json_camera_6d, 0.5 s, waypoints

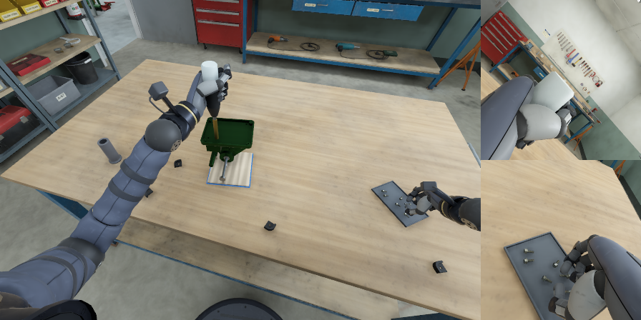R 531 145 678, -20 52 83, 56 -64 53, 6, tips 17 32 107, 18 63 108, 6 43 74, -10 40 66, -22 39 60. L -11 -198 512, 95 -28 14, 31 83 -47, 0, tips 36 -64 102, 20 -35 74, 5 -33 73, -9 -28 70, -20 -27 68. Base. Head 7 50. Camera 636, 0 -64 -77
{"right": {"position": [0.531, 0.145, 0.678], "rotation": [-0.805, -0.571, 0.159, 0.556, -0.636, 0.535], "gripper": 0.006, "thumb": [0.017, 0.032, 0.107], "index": [0.018, 0.063, 0.108], "middle": [0.006, 0.043, 0.074], "ring": [-0.010, 0.040, 0.066], "little": [-0.022, 0.039, 0.060]}, "left": {"position": [-0.011, -0.198, 0.512], "rotation": [-0.015, -0.490, -0.872, 0.312, 0.826, -0.469], "gripper": 0.000, "thumb": [0.036, -0.064, 0.102], "index": [0.020, -0.035, 0.074], "middle": [0.005, -0.033, 0.073], "ring": [-0.009, -0.028, 0.070], "little": [-0.020, -0.027, 0.068]}, "base": [0.000, 0.000, 0.000], "head": [0.123, 0.873]}

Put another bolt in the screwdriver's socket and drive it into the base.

{"right": {"position": [0.524, 0.148, 0.690], "rotation": [-0.806, -0.571, 0.158, 0.556, -0.636, 0.535], "gripper": 0.006, "thumb": [0.017, 0.032, 0.107], "index": [0.018, 0.063, 0.108], "middle": [0.007, 0.044, 0.074], "ring": [-0.010, 0.040, 0.066], "little": [-0.021, 0.039, 0.059]}, "left": {"position": [-0.010, -0.198, 0.512], "rotation": [-0.015, -0.488, -0.873, 0.309, 0.828, -0.468], "gripper": 0.000, "thumb": [0.034, -0.074, 0.097], "index": [0.021, -0.044, 0.051], "middle": [0.006, -0.044, 0.052], "ring": [-0.010, -0.041, 0.047], "little": [-0.022, -0.039, 0.048]}, "base": [0.000, 0.000, 0.001], "head": [0.122, 0.873]}
